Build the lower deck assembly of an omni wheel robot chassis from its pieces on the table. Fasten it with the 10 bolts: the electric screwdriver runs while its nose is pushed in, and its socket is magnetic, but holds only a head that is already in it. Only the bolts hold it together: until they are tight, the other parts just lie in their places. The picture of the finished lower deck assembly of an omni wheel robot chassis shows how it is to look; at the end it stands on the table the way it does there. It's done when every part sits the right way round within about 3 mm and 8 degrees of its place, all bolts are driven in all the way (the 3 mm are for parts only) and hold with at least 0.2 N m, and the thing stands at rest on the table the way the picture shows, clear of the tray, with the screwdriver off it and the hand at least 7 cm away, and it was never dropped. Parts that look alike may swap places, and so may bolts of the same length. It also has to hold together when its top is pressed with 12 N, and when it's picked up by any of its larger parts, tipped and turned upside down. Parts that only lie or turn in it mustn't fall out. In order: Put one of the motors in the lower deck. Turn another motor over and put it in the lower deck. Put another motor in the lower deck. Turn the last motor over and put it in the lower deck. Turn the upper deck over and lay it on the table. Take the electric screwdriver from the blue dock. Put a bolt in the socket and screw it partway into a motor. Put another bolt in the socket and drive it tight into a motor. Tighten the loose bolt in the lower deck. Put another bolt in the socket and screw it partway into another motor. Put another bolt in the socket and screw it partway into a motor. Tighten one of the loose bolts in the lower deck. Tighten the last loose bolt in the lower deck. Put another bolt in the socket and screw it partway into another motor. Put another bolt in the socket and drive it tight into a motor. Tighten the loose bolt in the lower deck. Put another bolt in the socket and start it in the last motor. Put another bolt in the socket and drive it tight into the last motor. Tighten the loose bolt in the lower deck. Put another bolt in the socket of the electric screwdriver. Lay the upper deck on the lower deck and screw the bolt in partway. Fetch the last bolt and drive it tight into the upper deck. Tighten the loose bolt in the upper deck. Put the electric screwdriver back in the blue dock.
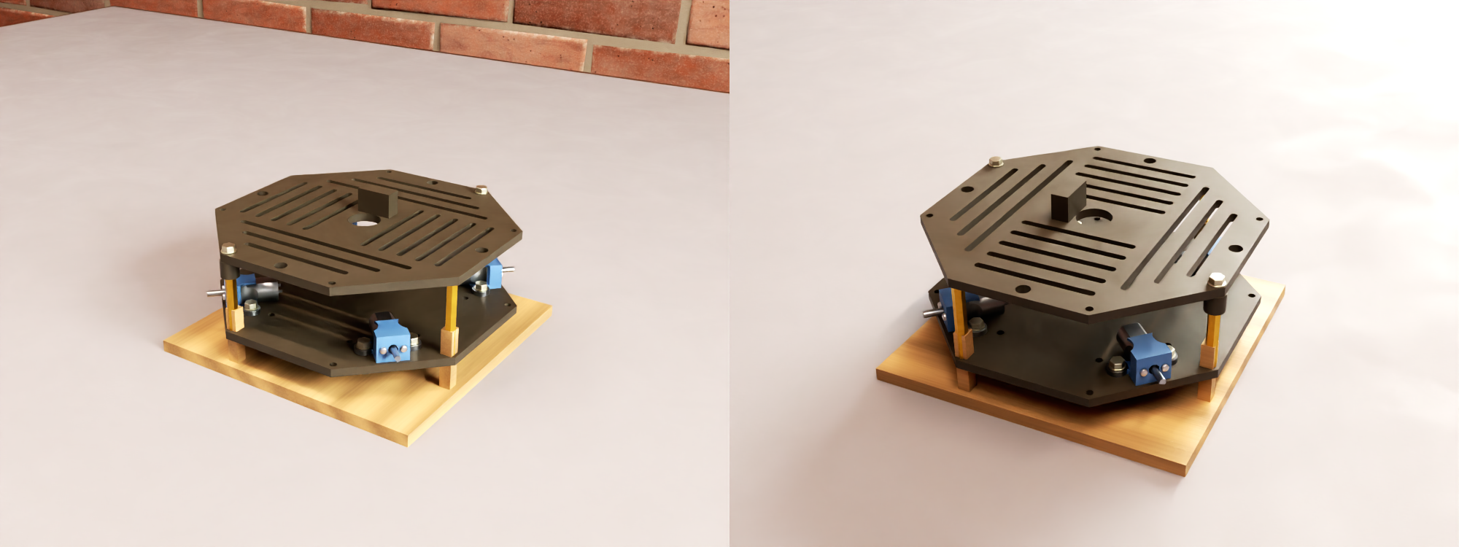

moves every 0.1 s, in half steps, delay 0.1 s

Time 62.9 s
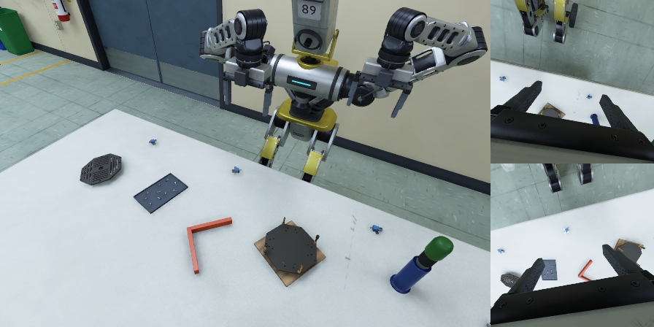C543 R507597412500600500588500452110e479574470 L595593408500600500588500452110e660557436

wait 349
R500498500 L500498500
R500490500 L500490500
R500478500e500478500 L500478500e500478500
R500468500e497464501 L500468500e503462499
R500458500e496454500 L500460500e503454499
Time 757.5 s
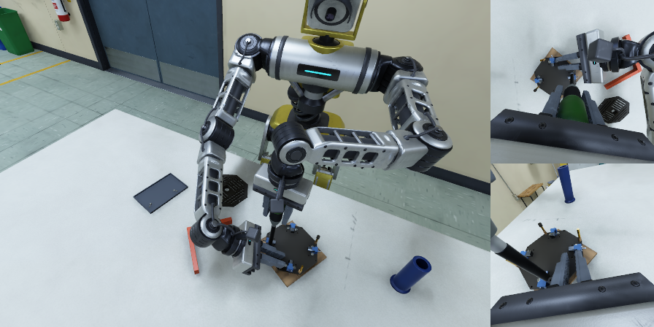C543 R533655327586551494492501400013e486613401 L525624338499600499413500549036e596580352

Re485494502
Re485494502
Re485494502
Re485494502
Re485494502
Re485494502
Re485494502
Re485494502
Re485494502
Re485494502
Re485494502
Re485494502
Re485494502
Re485494502
Re485494502
Re485494502
Re485494502
Re485494502
Re485494502
Re485494502
Re485494502
Re485494502
Re485494502
Re485494502
Re485494502
Re485494502
Re485494502
Re485494502
Re485494502
Re485494502
Re485494502
Re485494502
Re485494502
Re485494502
Re485494502
Re485494502
Re485494502
Re485494502
Re485494502
Re485494502
Re485494502
Re485494502
Re485494502
Re485494502
Re485494502
Re485494502
Re485494502
Re485494502
Re485494502
Re485494502
hold
L500502500
L500504500
L501506498
L500504500
L500504500
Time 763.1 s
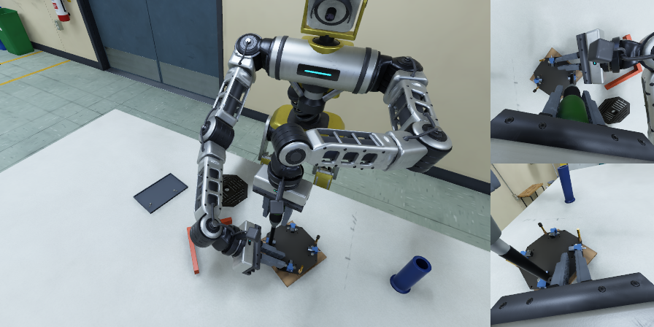C543 R533655327586551494492501400013e486613401 L525625338499600499413500549036e596580352

L500504500
hold
L502500501
L502500501
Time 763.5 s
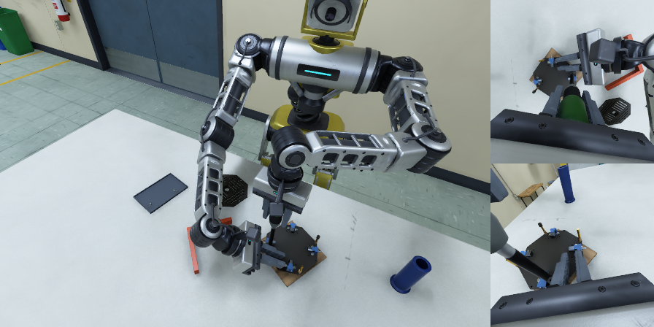C543 R533655327586551494492501400013e486613401 L525627338499600499413500549036e596581352

L502502501
L500502500
L500502500
hold
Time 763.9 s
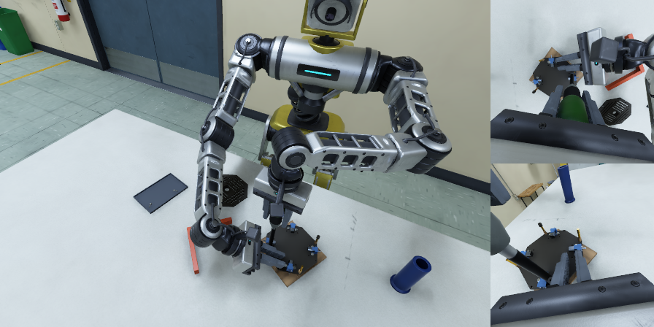C543 R533655327586551494492501400013e486613401 L525627338499600499413500549036e596581352

hold
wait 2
Re485494502 Le503492499
Re485494502
L500500500
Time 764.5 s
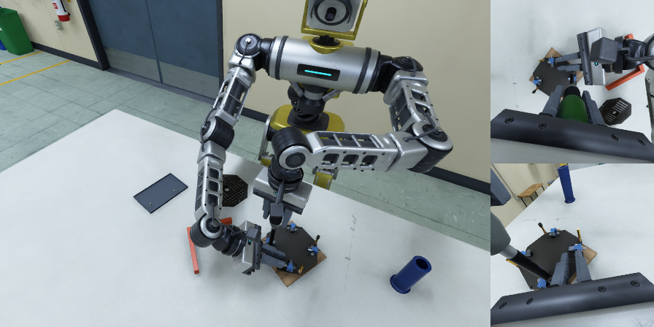C543 R533655327586551494492501400013e486613401 L525627338499600499413500549036e596580352

L498498499
L498496499
hold
hold
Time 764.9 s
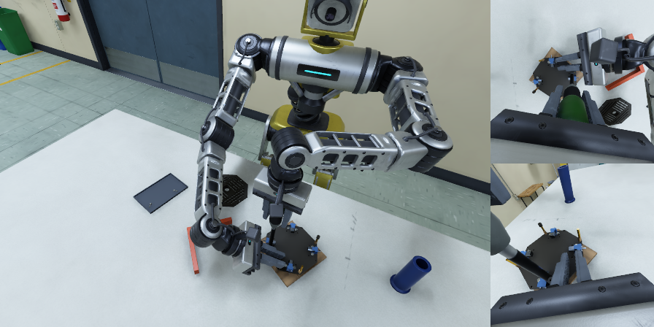C543 R533655327586551494492501400013e486613401 L525627338499600499413500549036e596580352

L500500500
L500502500
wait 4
Re485494502
hold
L502500501
L502496501
hold
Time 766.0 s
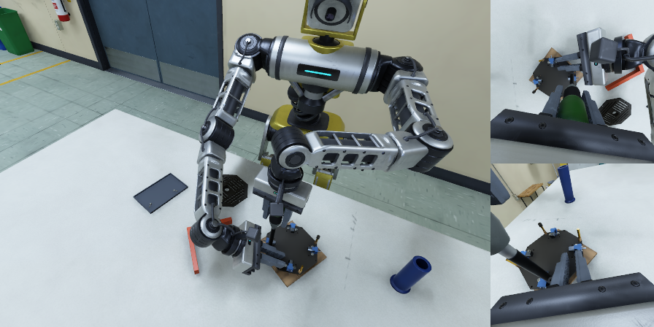C543 R532655327586551494492501400013e486613401 L525627338499600499413500549036e596580352

hold
L500500500
L500502500
hold
L500500500
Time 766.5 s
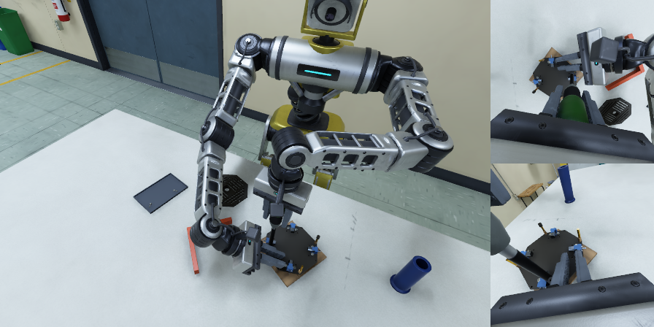C543 R533655327586551494492501400013e486613401 L525627338499600499413499549036e597580351

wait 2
Re485494502 Le501492498
Re485494502
Re485494502
Re485494502
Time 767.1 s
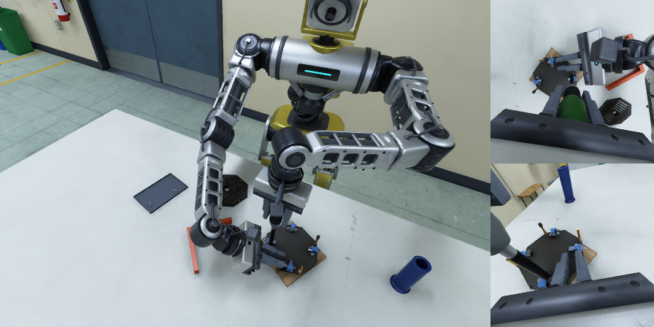C543 R533655327586551494492501400013e486613401 L525627338499600499413500549036e597579351

Re485494502
Re485494502
Re485494502
Re485494502
Re485494502
Re485494502
Re485494502
Re485494502
Re485494502
Re485494502
Re485494502
Re485494502
Re485494502
Re485494502
Re485494502
Re485494502
Re485494502
Re485494502
Re485494502
Re485494502
Re485494502
Re485494502
Re485494502
Re485494502
Re485494502
R500498500
R493484500
R483468501500500500497 L500502500
R473456502502502501508 L500504500
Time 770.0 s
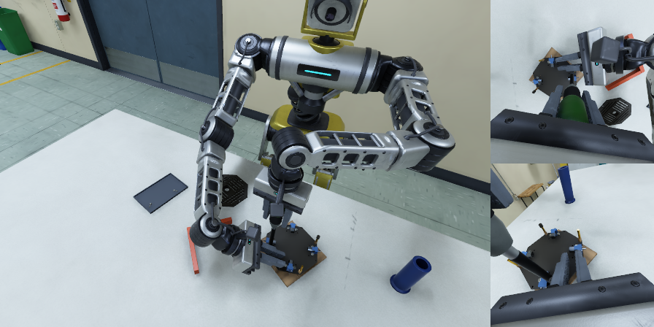C543 R532654327586551494492501400013e485613401 L525627338499600499413499549036e597579351

R465454504507506504508 L500508500
R460466504514510508500 L498510499
R460486504522516511500
R459498506525520513500 L501508498
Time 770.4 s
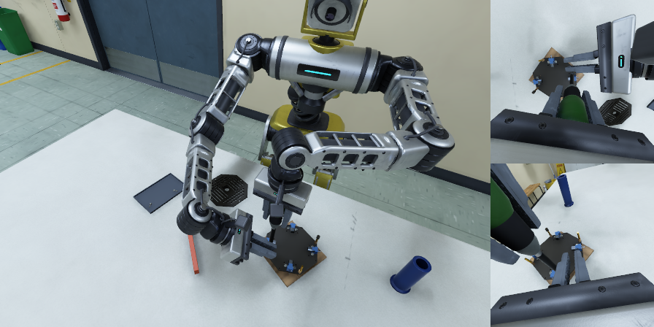C543 R525645328584554493488506401010e478611403 L525628338499600499413500549036e596579351

R459500506525520513500
R461500507523520512500 L500508500
R461500507522520513500
R460502509522522513500
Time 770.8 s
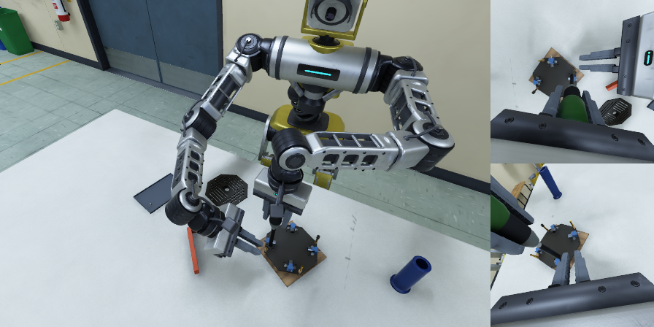C543 R516644329577564491471522407010e472609406 L525628338499600499413499549036e597579351

R463500508523524512500
R463502511522524511500
R463500511522524511500 L501508498
R462500512522524511500
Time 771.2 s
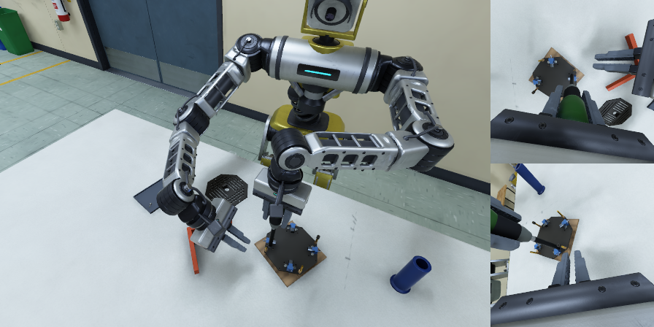C543 R506645331567573490450534420010e466606409 L525628338499600499413500549036e596579351

R462502512519526511500
R464504513519526511500
R466502514520526510500
R464500513520526510500
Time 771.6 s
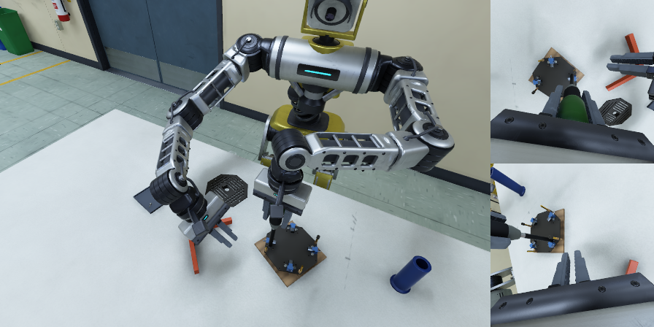C543 R499645334560579489435540436010e462605412 L525628338499600499413499549036e597580351

R465502516518528509500
R466502517518528509500
R466502517518528509500
R466502517515528509500
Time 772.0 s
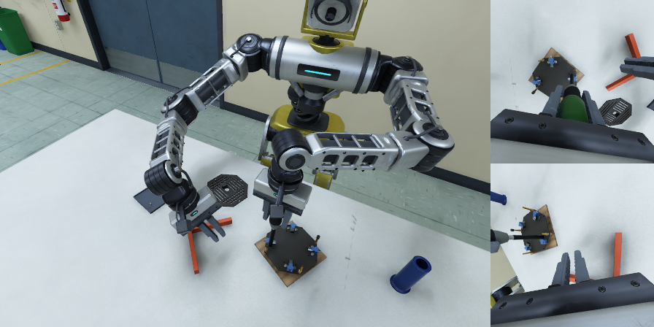C543 R491645338552585489420543457010e458603416 L525628338499600499413499549036e597580351

R465502519515528509500
R467502520516530508500
R467502520515530507500
R468504523514530508500 L500504500
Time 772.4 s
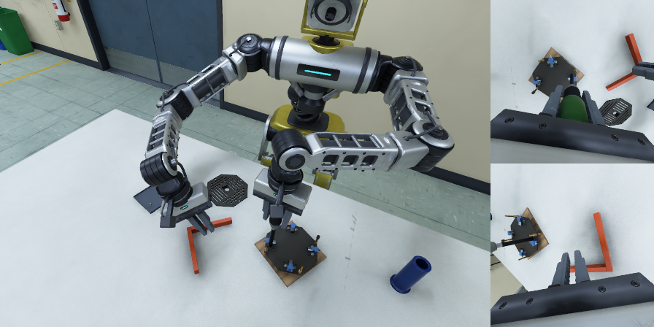C543 R484645342543589488411541482010e454601420 L525628338499600499413499549036e597580351

R468502523514530508500 L500500500
R470502522515530507500 L500498500
R470502522513530505500
R471504525512530507500
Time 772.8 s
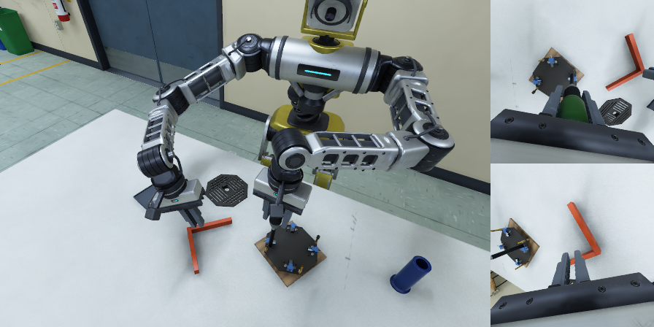C543 R477646347535593489407536508010e450600424 L525628338499600499413500549036e597579351

R470504526512532507500
R472504527512532507500
R475504527511532504500
R475504527511532504500
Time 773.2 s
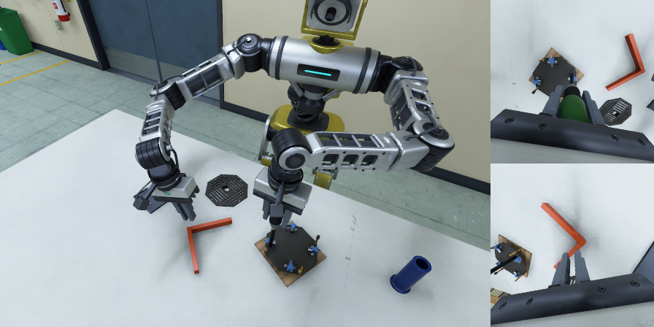C543 R470646353528596490410529533010e447599430 L525628338499600499413500549036e597579351

R474502528510532506500
R475502529510532506500
R475504529509532505500
R475504529509532505500
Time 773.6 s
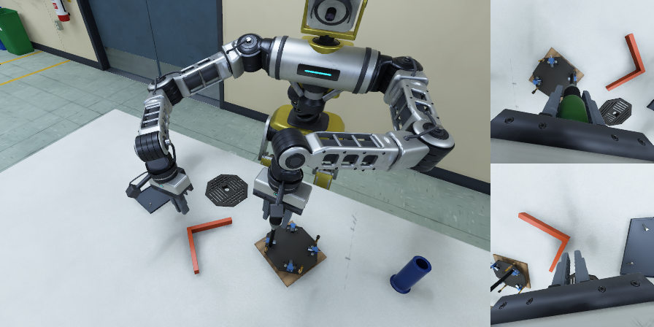C543 R465647359521597491421522557010e444598435 L525628338499600499413500549036e597579351

R478504529509532505500
R480504530509532505500
R479504532508532502500
R480504533508534502500
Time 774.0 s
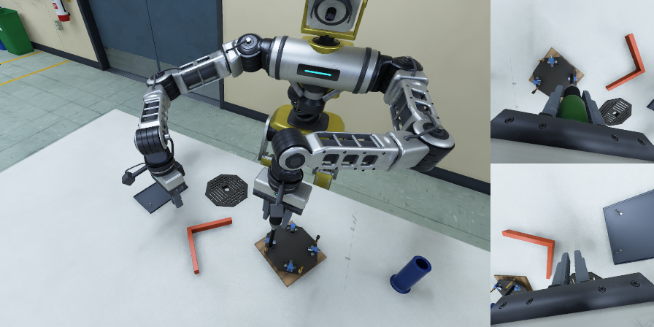C543 R459648365515599493437515576010e442597441 L525628338499600499413499549036e597579351

R482504534507534504500
R483504532507532504500
R483504532507532504500
R485504533507534504500
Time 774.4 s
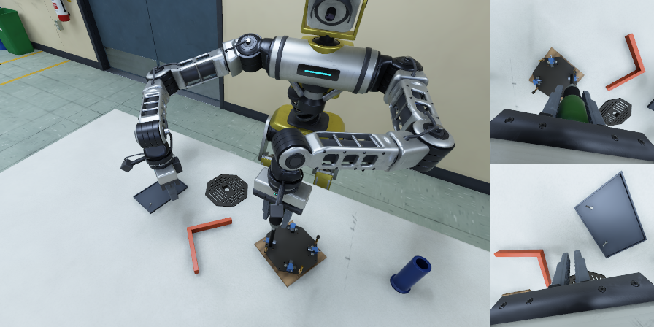C543 R455649374510599495461509592010e440595449 L525628338499600499413500549036e597579351

R487504534505534503500
R487504534505534503500
R488504535505534503500
R488504535505532503500
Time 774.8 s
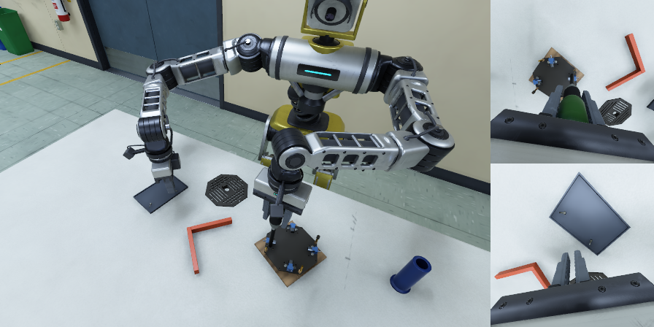C543 R452650380507600496484505599010e439593454 L525628338499600499413500549036e597579351

R491504534505532503500
R493510531503532502500
R493516526503526502500
R497522517504516500500
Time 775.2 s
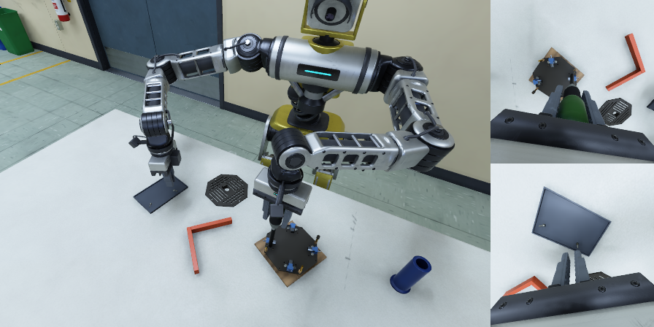C543 R450652389504600498511501599010e438591461 L525628338499600499413499549036e597579351

R498526508
R499520502500500500500
hold
hold
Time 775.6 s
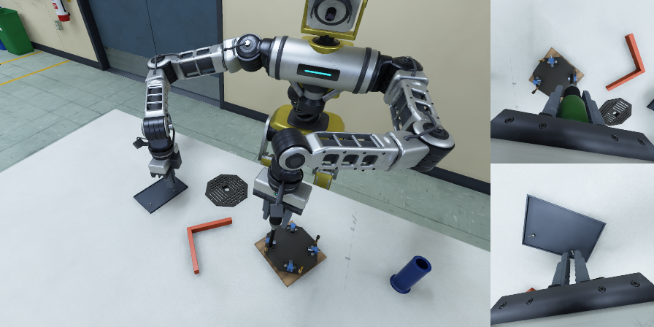C543 R449656390503600499516500599010e438592461 L525628338499600499413500549036e597579351

hold
Le503484499
hold
L500502500
